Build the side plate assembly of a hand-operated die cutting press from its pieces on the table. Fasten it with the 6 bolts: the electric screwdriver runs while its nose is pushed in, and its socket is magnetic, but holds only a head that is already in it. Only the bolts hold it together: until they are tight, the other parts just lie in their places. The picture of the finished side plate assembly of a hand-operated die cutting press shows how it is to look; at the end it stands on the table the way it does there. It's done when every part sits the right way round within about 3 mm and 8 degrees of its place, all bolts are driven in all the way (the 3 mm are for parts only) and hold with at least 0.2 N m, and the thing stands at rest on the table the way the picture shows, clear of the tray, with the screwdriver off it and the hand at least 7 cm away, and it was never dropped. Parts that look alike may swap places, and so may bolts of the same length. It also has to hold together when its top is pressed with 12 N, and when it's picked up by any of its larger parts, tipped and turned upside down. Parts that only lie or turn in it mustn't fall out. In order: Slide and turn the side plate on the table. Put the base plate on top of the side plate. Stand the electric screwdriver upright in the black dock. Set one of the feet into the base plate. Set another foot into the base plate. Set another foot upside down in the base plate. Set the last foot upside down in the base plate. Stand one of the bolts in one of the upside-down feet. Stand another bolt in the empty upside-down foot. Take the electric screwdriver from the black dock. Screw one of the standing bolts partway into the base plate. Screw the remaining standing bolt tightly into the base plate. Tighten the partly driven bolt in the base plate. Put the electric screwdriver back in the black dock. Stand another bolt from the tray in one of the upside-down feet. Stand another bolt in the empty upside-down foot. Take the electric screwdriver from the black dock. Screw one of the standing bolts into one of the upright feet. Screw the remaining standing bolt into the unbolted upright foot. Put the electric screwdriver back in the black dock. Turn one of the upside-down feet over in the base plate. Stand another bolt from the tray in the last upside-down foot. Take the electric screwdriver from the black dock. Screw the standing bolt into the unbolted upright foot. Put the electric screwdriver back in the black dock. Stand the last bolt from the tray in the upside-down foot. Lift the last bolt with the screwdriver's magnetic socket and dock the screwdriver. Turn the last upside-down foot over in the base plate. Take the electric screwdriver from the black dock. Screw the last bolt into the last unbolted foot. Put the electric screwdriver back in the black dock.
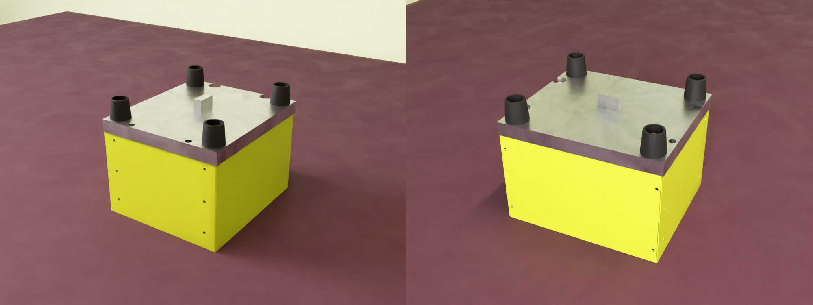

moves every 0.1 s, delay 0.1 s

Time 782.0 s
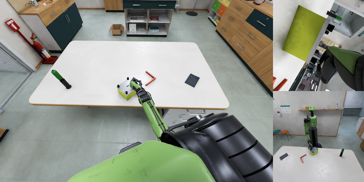C556 R502657383527517595404500527000t517540606i519551608m507544570r490541562e540637264 E478556

R499504498
R498502497
R499501497
R499500497
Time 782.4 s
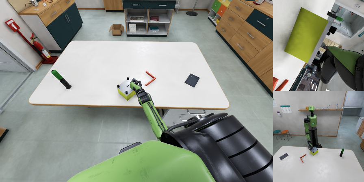C556 R502659382527517595404500527000t517540606i519551608m507544570r490541562e540637263 E478556

hold
R499500498
R499499498
R499499498
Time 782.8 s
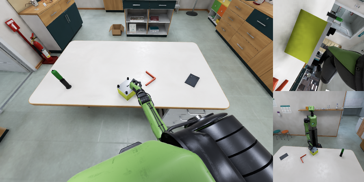C556 R501659381526517595404500527000t517540606i519551608m507544570r490541562e540637262 E478556

R499500498
R499500498
hold
R500500499
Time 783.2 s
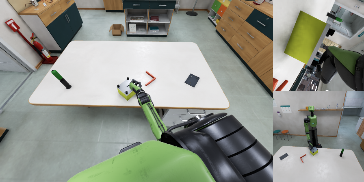C556 R501659380526517595404500527000t517540606i519551608m507544570r490541562e539638262 E478556

hold
hold
hold
hold
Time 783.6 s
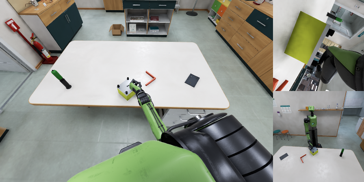C556 R501659380526518595404500527000t517540606i519551608m507544570r490541562e540638261 E478556

hold
R500498501
R500496501
R501494501499500500500
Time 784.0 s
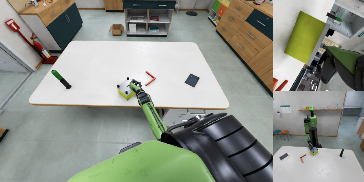C556 R501658380526517595404500527000t517540606i519551608m507544570r490541562e540638261 E478556

R501493500496501501500
R500492500492502503500
R500492499488502504500
R499493499485503504500
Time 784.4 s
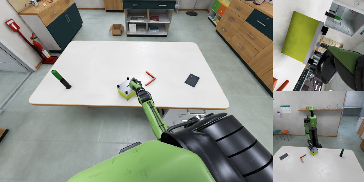C556 R501656380527526593404499528000t517540606i519551608m507544570r490541562e540637262 E478556

R499493498484504505500
R499494497483505506500
R499494496483506507500
R499494497484507507500
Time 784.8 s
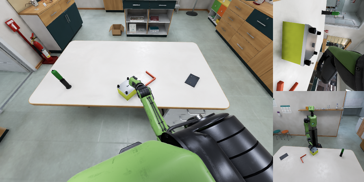C556 R501654379530549582406500535000t517540606i519551608m507544570r490541562e539637265 E478556

R499494498485507507500
R499495499486508506500
R499495499487507506500
R499495499491506504500
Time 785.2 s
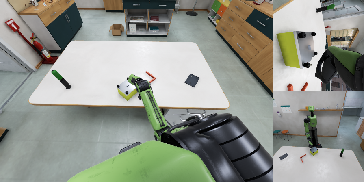C556 R501652377532568565411499545000t517540606i519551608m507544570r490541562e536636271 E478556

R500497499494504503500
R500499499
hold
hold
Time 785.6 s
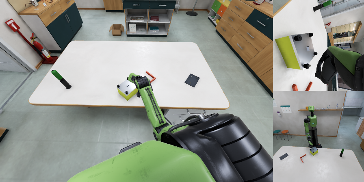C556 R501652376533574558413499550000t517540606i519551608m507544570r490541562e535635275 E478556

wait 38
R500501500501499499500
R500501500503498498500
R499503498506496497500
R499503498510493496500
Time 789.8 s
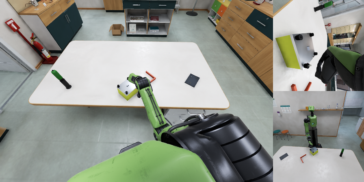C556 R501652377533572561412499547000t517540606i519551608m507544570r490541562e535635274 E478556

R499504498513492494500
R500504497514492493500
R500505497515493494500
R499506498516493494500
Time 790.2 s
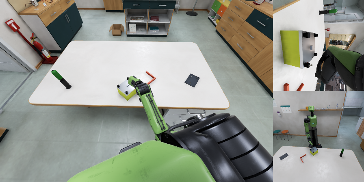C556 R500653376530556577407499537000t517540606i519551608m507544570r490541562e537637267 E478556

R499506498516494494500
R500506497517495494500
R500506497516496495500
R499506497515497495500
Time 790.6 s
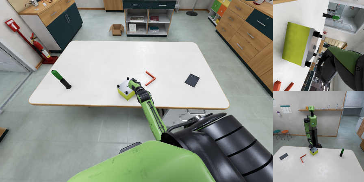C556 R500655376527533590404500529000t517540606i519551608m507544570r490541562e539638260 E478556

R499507497512498496500
R499508498508499498500
R499508499
R499507500501500500500
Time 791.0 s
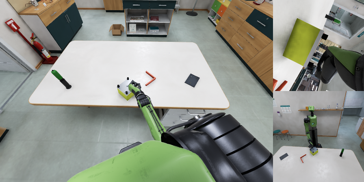C556 R500657375526518595404500526000t517540606i519551608m507544570r490541562e539638256 E478556

R500505501
R500504502
R500502502
R501500502
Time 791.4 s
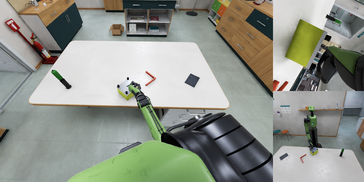C556 R500659375526518595404500526000t517540606i519551608m507544570r490541562e539638257 E478556

R501499502
R501499502
R501500502
R500500502
